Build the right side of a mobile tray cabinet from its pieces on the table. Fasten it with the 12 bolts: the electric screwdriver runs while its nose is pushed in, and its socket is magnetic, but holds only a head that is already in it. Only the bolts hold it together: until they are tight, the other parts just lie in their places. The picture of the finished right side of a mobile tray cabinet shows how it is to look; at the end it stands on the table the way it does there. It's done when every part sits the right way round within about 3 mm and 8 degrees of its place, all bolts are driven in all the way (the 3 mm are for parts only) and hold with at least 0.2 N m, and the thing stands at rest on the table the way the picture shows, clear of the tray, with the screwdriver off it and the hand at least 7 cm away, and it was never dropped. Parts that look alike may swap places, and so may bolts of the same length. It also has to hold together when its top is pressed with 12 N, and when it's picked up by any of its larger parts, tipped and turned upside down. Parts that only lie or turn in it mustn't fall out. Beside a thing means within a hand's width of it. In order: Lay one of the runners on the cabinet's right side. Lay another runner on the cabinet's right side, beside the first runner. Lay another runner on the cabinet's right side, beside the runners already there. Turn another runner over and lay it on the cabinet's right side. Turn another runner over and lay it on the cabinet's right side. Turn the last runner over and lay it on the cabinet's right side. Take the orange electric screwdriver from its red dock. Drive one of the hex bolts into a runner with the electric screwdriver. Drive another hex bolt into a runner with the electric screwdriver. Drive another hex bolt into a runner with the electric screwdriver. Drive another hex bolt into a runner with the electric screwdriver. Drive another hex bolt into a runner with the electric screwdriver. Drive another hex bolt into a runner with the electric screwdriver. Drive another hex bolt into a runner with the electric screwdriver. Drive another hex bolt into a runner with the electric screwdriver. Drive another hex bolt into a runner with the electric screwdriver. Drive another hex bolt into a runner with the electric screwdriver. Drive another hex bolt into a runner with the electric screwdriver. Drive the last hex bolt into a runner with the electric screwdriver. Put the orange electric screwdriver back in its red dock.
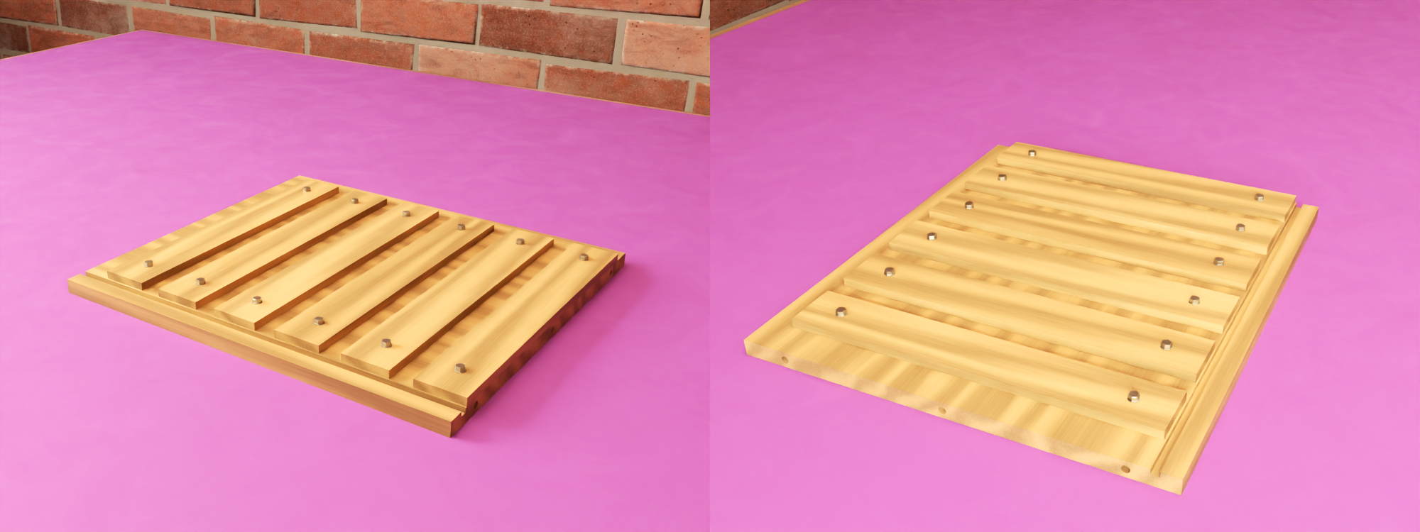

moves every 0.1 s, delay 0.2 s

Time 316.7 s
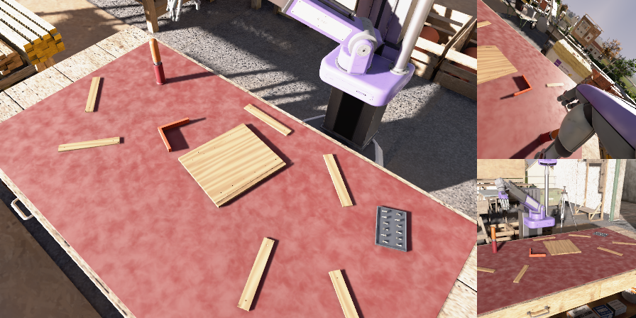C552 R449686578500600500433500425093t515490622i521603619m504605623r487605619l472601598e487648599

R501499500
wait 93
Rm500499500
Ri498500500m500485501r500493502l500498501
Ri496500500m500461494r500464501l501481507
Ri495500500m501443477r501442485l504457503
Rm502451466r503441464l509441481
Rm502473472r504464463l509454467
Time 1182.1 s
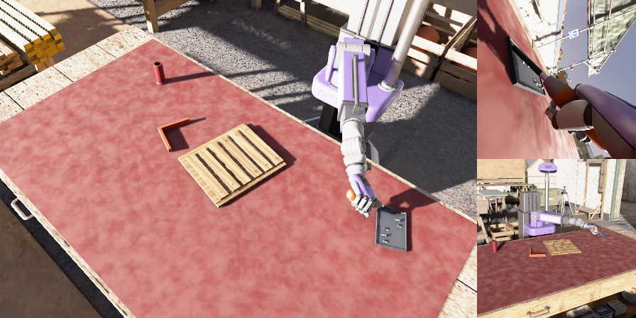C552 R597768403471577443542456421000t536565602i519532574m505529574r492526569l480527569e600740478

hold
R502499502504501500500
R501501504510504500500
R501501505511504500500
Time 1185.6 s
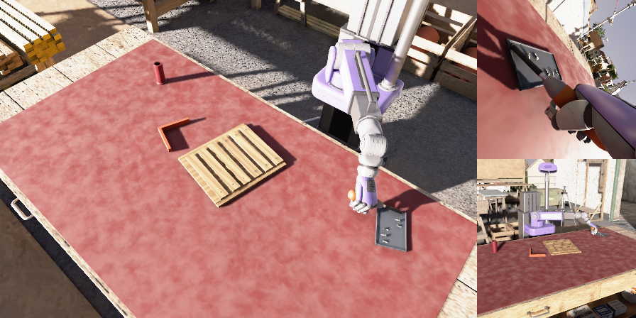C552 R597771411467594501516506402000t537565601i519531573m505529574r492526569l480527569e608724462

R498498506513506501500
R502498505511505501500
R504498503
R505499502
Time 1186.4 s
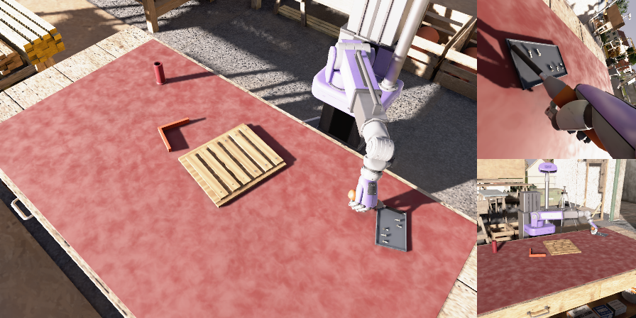C552 R598771413468593517509521403000t536565602i519531573m506528574r492526569l480527569e609720457

R499496502
R498494501
R498492501t498505497
R499491500500500501500
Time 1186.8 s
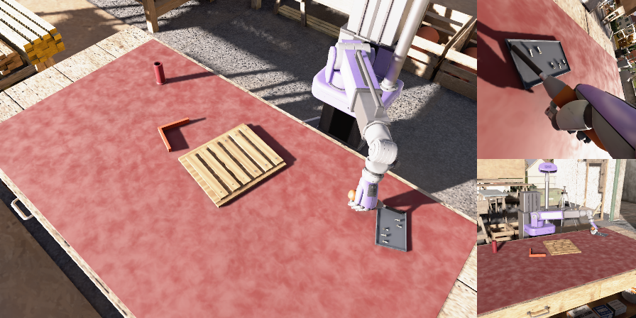C552 R598770415469591528505531405000t536565602i519531574m506529574r492526569l480527569e609718452

R501491500
R504491499500500502500
R508491498500500503500i500499489m499501498
R515489495500500505500
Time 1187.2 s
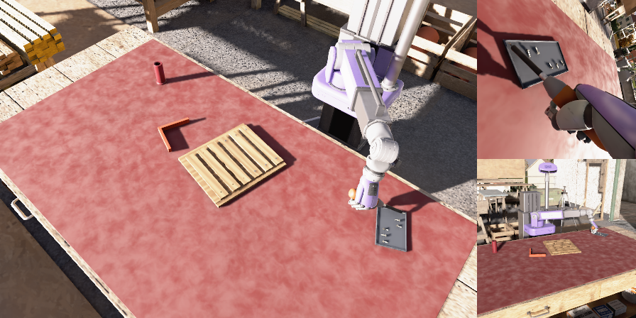C552 R597768415468591528504531405000t536565602i519532574m506529574r492526569l480527569e609717452

R520487494500500506500l503500483
R519488494500500506500
R514490496500500504500
hold
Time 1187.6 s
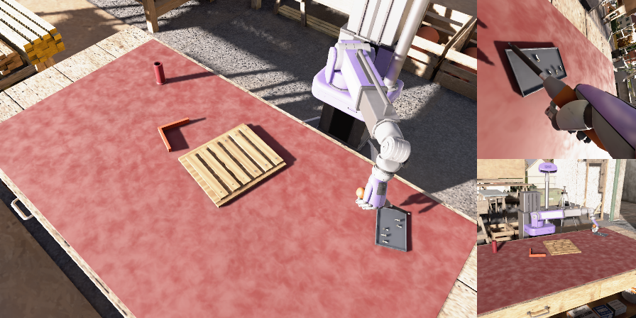C552 R603764413462588529502532405000t536565602i519532574m505529574r492526569l480527569e619714449

Ri501499489m501500498
R500498501
hold
hold
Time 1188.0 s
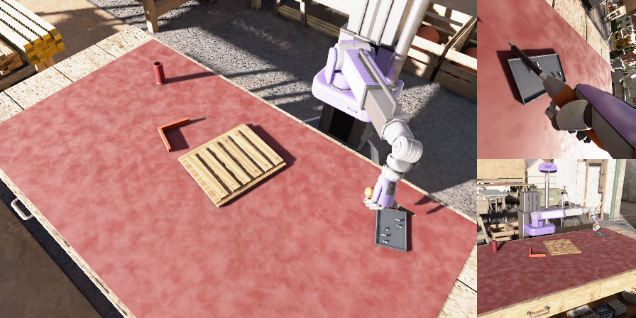C552 R606762412459587529501532405000t536565602i519531574m506529574r492526569l480527569e621713448

Rm500499498
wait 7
Rm500500498
hold
hold
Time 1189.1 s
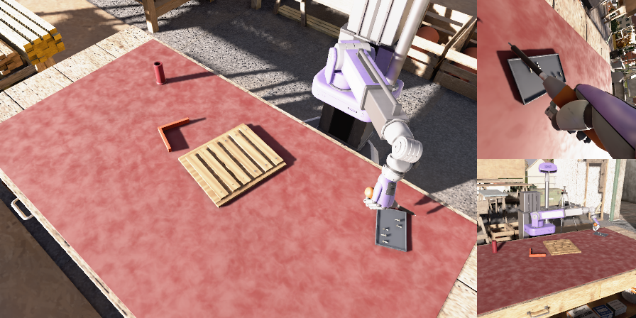C552 R606762412459587529501532405000t536565602i519531574m506529574r492526569l480527569e621713448

hold
hold
Ri502499489
hold
Rl503500484
hold
hold
Ri501499489
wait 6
Ri500499489
hold
hold
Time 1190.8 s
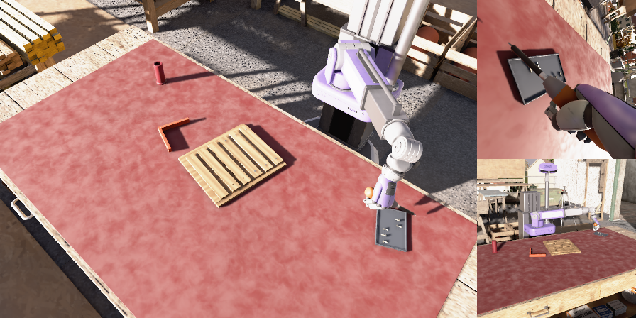C552 R606762412459587529501532405000t536565602i519531574m506529574r492526569l480527569e621713448

hold
Rr499503484
Rm500501498
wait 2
R497495502
R494492503499499500500i501499489m500500498r500503484
R484490505499497500500
R473488508499495500500
R460487512500493500500
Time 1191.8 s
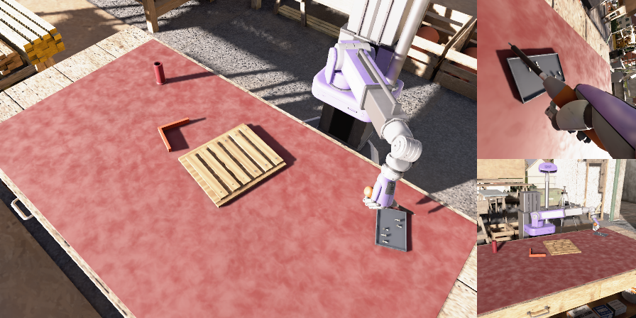C552 R604761412459587528502532405000t536565602i519531574m505529574r491526569l480527569e619712450

R452486515500492500500
R447487517499491501500m500499498
R445488517498491502500
R445490518498491502500
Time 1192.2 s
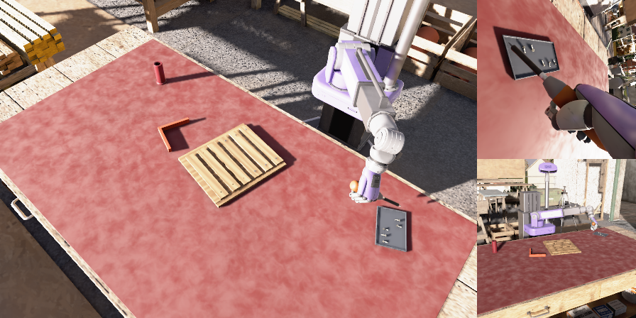C552 R591757416456586525510532406000t536565602i519531574m505529574r492526569l480527569e608709454

R446490519498491503500
R447489520497491504500
R448488521497491504500l502500484
R448488521497492504500
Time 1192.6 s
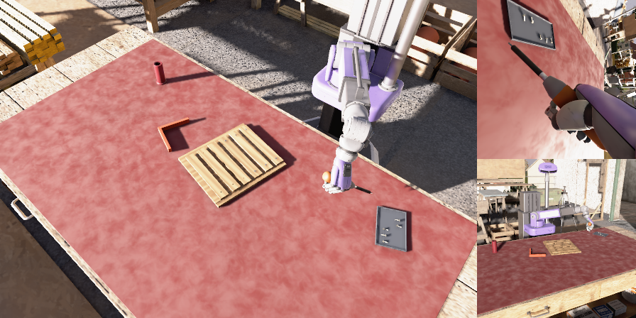C552 R566753423450585516522530407000t536565602i519531574m505529574r492526569l480527569e585706465

R449488521497492505500
R449488521497492506500l503500484
R448487523497493507500
R447487523496493507500
